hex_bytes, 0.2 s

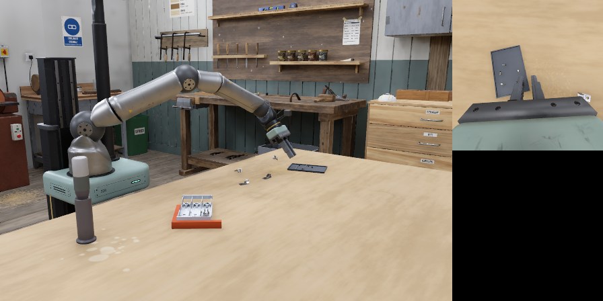R 260 362 1564, 52 80 -30, -49 -1 -87, 15. Base. Camera 430, 0 22 98, 100 0 0

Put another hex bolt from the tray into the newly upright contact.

84B66A8588D9A4A719DC1800800800
